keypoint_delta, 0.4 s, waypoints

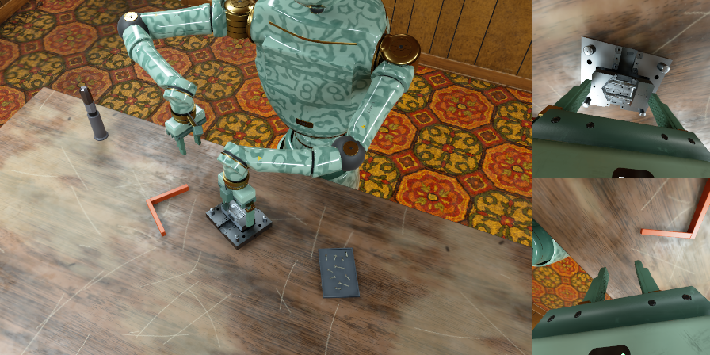R -246 1156 1074, 0 100 0, -70 0 -71, 47. L -102 1222 882, -3 100 -6, 64 -3 -77, 100. Base. Camera 1279, -1 77 63, 100 2 0

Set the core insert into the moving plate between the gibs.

R500500500501499499500499500 L503505503490498503504500487 B500500500
